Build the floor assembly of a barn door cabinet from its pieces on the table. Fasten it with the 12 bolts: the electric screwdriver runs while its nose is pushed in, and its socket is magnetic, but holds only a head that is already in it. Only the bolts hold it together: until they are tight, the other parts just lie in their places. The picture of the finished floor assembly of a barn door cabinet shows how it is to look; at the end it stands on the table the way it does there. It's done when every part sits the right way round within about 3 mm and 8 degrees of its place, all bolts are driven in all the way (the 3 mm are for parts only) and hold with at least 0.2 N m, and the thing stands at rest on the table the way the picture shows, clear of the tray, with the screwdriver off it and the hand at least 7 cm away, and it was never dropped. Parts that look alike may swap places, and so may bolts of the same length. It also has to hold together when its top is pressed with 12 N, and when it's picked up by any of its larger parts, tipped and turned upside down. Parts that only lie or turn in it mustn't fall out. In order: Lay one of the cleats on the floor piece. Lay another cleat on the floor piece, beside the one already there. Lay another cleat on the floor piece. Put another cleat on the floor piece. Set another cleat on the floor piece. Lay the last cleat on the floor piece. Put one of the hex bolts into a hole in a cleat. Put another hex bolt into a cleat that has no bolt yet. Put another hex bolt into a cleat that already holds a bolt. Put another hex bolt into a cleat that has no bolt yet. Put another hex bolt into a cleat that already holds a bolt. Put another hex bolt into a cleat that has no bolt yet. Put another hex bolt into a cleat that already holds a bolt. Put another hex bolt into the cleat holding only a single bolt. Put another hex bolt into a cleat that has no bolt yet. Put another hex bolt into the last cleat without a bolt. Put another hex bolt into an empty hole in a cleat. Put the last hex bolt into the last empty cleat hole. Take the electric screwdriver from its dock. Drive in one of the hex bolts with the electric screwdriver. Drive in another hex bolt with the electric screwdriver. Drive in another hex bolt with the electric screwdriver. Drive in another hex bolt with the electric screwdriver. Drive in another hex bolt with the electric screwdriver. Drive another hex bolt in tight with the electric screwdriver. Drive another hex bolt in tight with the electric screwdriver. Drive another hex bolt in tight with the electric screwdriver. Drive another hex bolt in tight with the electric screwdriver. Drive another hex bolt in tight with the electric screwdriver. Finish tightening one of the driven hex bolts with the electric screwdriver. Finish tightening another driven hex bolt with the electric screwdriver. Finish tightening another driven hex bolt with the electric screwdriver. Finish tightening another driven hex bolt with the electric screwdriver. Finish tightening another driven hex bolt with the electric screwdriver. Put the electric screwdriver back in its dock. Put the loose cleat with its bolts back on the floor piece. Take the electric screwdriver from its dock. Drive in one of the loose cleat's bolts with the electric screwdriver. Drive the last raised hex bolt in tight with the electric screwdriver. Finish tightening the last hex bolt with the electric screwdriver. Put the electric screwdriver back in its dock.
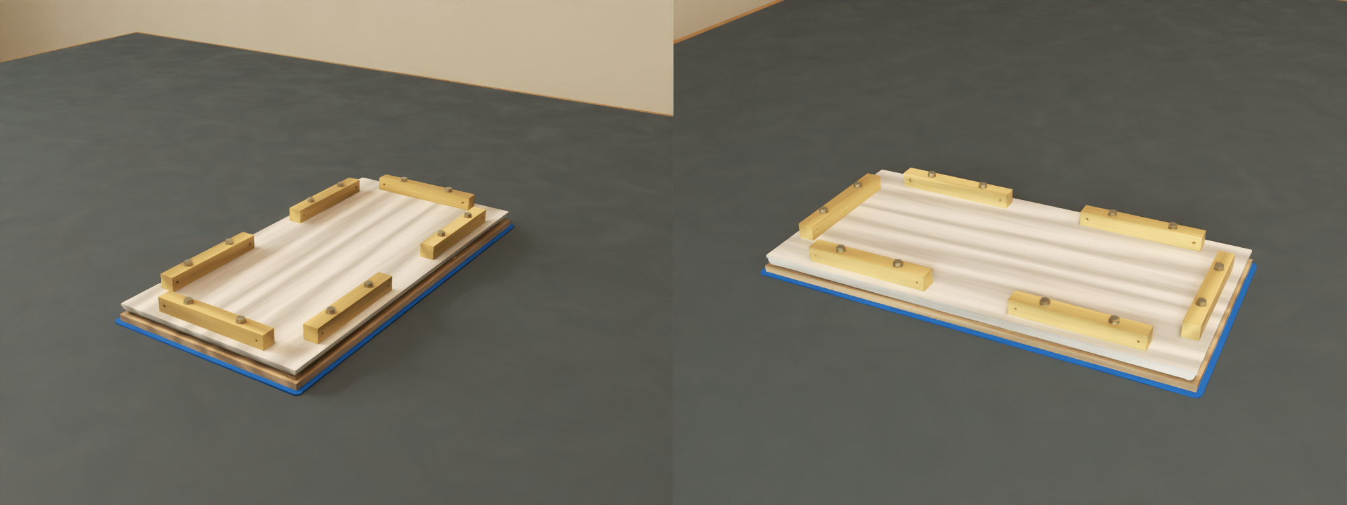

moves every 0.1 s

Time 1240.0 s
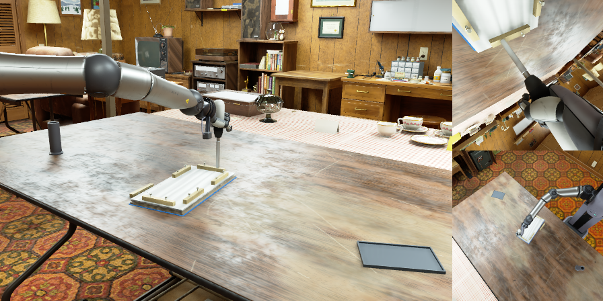C516 R506565569591520535460539583000t531555585i517530560m505528561r492528560e432521481

hold
hold
R499502500
R499500500
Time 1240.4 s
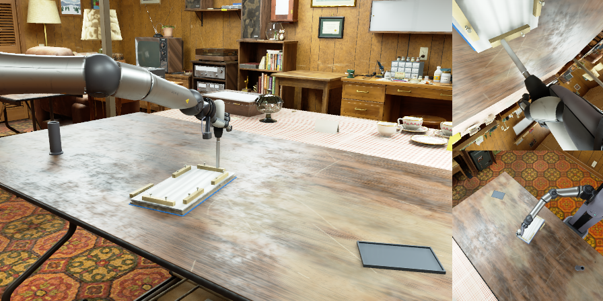C516 R506565569591520535460539583000t531555585i517530560m505528561r492528560e432521481

R499497499r500506478
R499493499
R497488495501501499500
R495484487501502499500
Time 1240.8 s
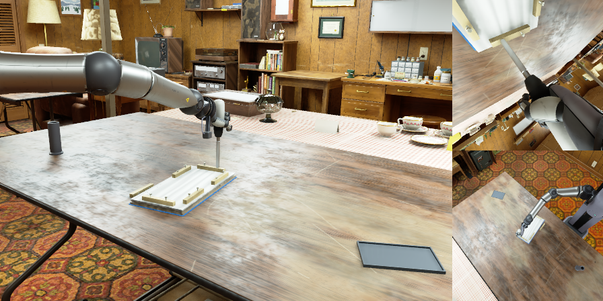C516 R506565569591520535460539583000t531555585i517530560m505528561r492528560e432519480

R492479475501504499500e496451492
R490483459500505500500
R490487444500507501500
R488491434499507501500
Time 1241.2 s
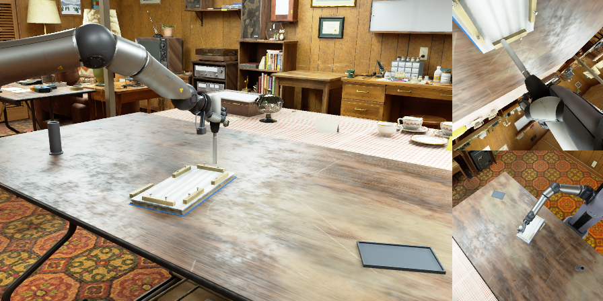C516 R504559559593519532463538585000t531555585i517530560m505528561r492528560e431504476

R485492430499507501500
R483494430499506501500t497506497
R482496432500506501500e489479446
R483499435500506501500
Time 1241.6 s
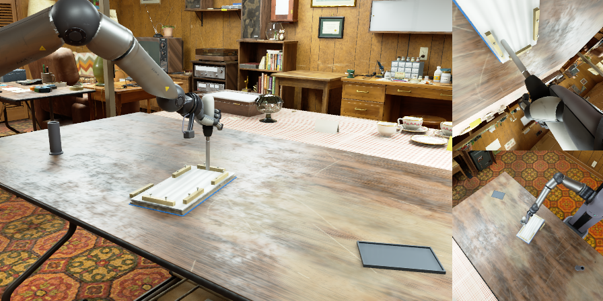C516 R500558537595519525469538587000t531555586i517530560m505528561r492528560e427493461

R485502440500506500500
R488505451500505500500
R491505464500504500500
R494503479
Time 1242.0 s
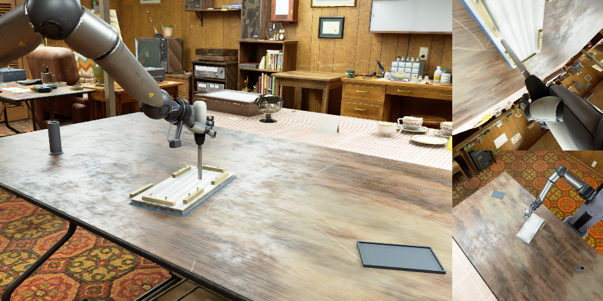C516 R496559520596519520474538589000t531555586i517530560m505528561r492528560e424491448

R496501490
Rr499506478
R498499500499501500500
hold
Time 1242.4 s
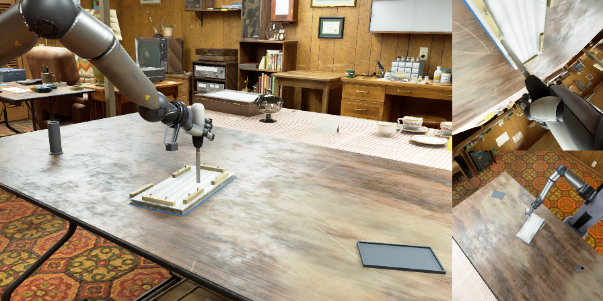C516 R495559517596519519475538589000t531555586i517530560m505528561r492528560e423490447

hold
hold
R499498500
Rr500507478
hold
Rt498505496
hold
Rr501507478
hold
hold
hold
Rt497504498
hold
hold
hold
hold
Rr500506478
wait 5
Rm499508480
hold
hold
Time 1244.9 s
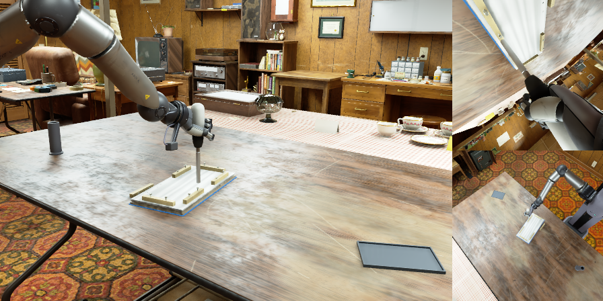C516 R495559517597519518476539589000t531555585i516530560m504528561r492528560e423490448

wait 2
Rm500508481
Rt498505498
R499500501500500501500
R499503501
R499506501t498505497m501508481
R499507501
R499506501
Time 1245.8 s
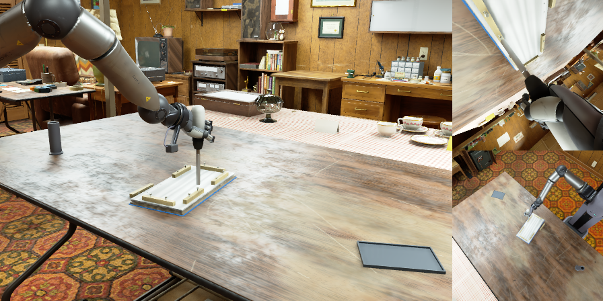C516 R495561518596519518476538589000t531555586i516530560m505528561r492528560e424491448

R498504501
R498502501
hold
hold
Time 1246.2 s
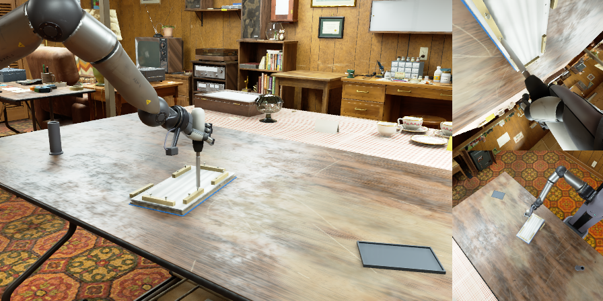C516 R495563518596519518476538589000t531555586i516530560m505528561r492528560e424492448

hold
hold
hold
hold
Rm500508480
hold
hold
Rr499506478
hold
hold
R499498500
hold
Rr500506478
hold
hold
hold
Rr501507478
Rm500508481
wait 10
R498499500
R498500500r500506478
R498501500
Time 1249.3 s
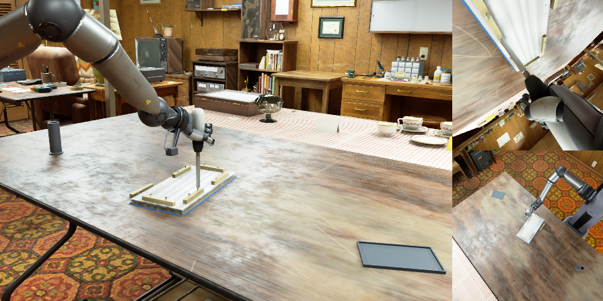C516 R495563518596519518476538589000t531555586i516530560m505528561r492528560e424492448

R499502500
hold
R500502500
R500501501
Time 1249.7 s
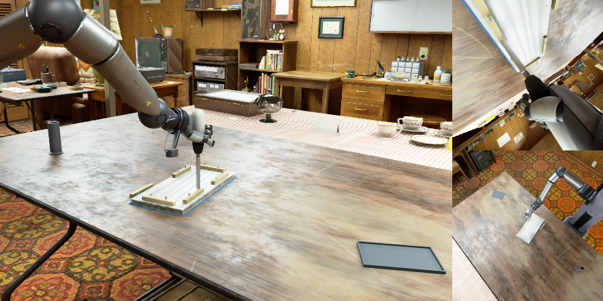C516 R495564518596520518476538589000t531555586i516530560m505528561r492528560e425492448

R500502501
hold
hold
R500502500
R500502500500500500500
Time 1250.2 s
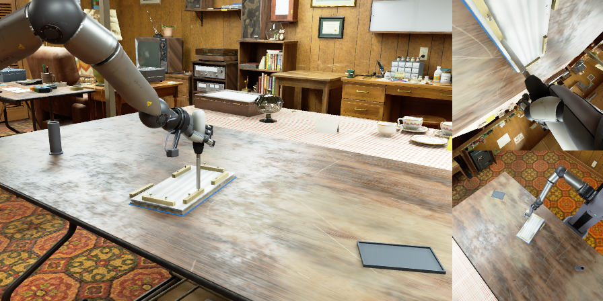C516 R496564518596520518475539589000t531555586i516530560m505528561r492528560e425493448

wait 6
R499502500
R499503500
hold
R499504500
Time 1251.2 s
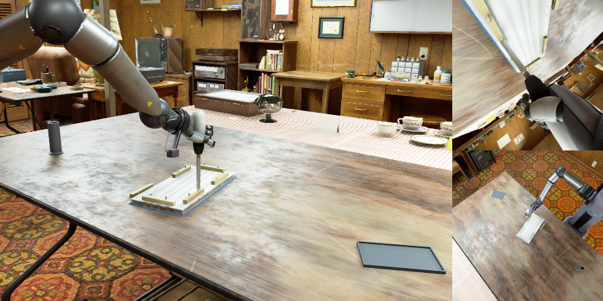C516 R496564518596520518475539589000t531555586i516530560m505528561r492528560e425493448

hold
hold
hold
hold
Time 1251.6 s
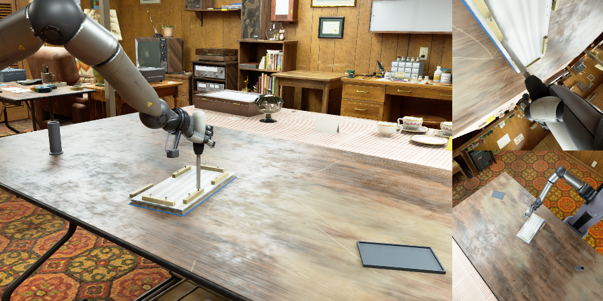C516 R496564518596521518475539589000t531555586i516530560m504528561r492528560e425493448

hold
hold
hold
hold
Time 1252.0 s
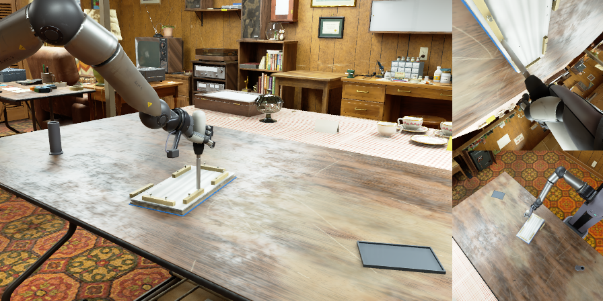C516 R496564518596521518475539589000t531555586i516530560m504528561r492528560e425493448

hold
hold
hold
hold
